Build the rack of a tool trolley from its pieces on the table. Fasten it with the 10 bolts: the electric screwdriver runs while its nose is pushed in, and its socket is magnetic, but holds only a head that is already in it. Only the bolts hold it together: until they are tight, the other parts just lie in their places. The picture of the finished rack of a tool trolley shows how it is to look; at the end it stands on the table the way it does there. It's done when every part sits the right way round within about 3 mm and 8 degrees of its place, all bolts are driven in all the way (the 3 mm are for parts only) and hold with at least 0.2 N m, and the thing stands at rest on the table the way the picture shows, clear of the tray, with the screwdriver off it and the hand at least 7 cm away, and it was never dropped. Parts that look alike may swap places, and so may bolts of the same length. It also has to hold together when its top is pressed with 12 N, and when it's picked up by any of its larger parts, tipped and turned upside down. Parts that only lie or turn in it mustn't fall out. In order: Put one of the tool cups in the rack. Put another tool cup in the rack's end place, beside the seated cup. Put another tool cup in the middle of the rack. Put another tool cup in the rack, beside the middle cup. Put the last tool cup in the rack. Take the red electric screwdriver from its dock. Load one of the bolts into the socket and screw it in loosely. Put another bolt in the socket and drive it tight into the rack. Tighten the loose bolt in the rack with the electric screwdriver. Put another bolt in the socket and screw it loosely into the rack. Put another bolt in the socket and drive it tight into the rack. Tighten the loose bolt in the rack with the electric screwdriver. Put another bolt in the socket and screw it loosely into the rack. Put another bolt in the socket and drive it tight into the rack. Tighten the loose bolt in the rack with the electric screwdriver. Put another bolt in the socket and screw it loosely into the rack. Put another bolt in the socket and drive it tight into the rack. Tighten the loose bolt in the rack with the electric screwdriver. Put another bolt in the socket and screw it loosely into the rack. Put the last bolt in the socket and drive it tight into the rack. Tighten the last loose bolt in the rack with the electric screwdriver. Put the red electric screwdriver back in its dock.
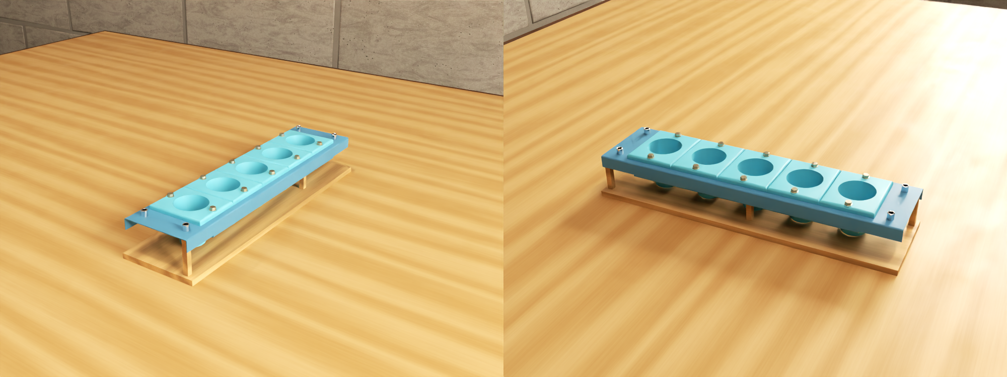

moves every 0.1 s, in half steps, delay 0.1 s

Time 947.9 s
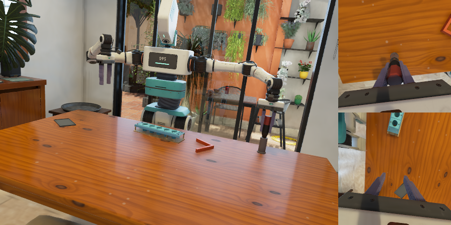C514 R399560641499600502465501406066e364520700 L640593582501600499406502533034e626514655

L500504500
L501502502
L501502502
hold
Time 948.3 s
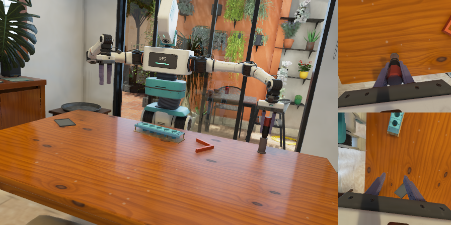C514 R399560641499600502465501406066e364520700 L640594582501600499406502533034e626514654

hold
L501498502
hold
hold
L501500502502500499532
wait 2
L501500502500500500500
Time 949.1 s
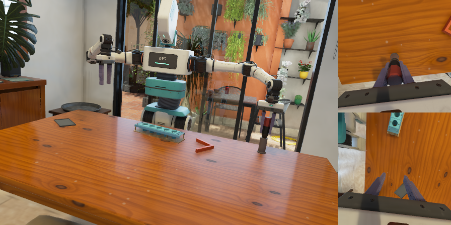C514 R399560641499600502465501406066e364520700 L640595582501600499406502533034e625514654

hold
hold
hold
hold
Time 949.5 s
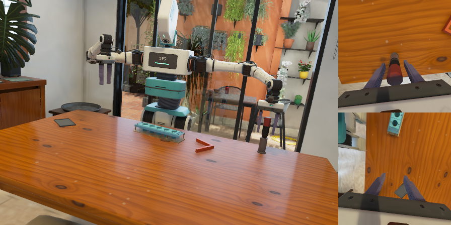C514 R399560641499600502465501406066e364520700 L640595582501600499405502533066e626514655

hold
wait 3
L500496500
L500488500
L500472500
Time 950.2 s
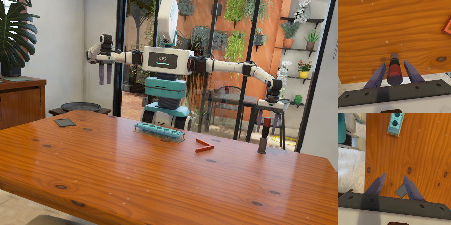C514 R399560641499600502465501406066e364520700 L640594582501600499406502533066e626514654

L500454500
L502438499
L502426499
L500422500
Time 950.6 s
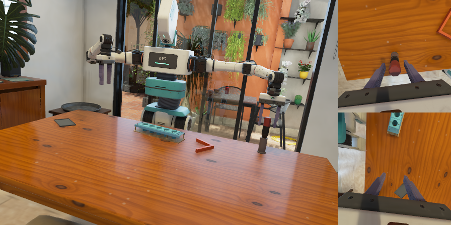C514 R399560641499600502465501406066e364520700 L640583582501600499406502533066e626513656

L500426500
L498440501
L500460500
L500478500
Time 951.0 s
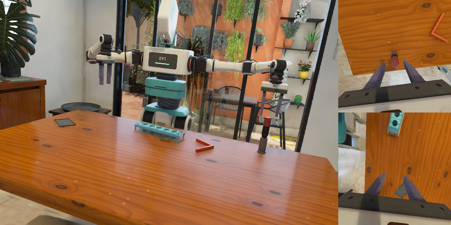C514 R399560641499600502465501406066e364520700 L640568582501600499406502533066e626512656

L500490500
hold
hold
hold
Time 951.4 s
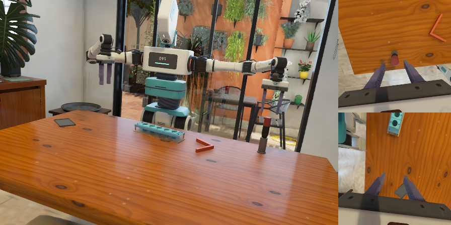C514 R399560641499600502465501406066e364520700 L640566582501600499406502533066e626512655

hold
hold
hold
hold
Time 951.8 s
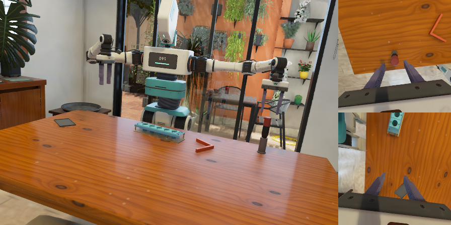C514 R399560641499600502465501406066e364520700 L640566582501600499406502533066e626512655

hold
hold
hold
hold
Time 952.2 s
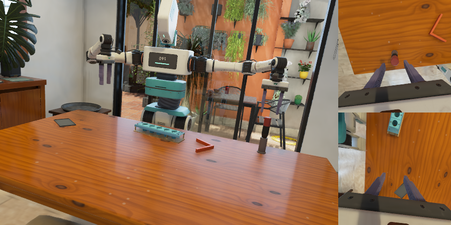C514 R399560641499600502465501406066e364520700 L640566582501600499406502533066e626512655

done
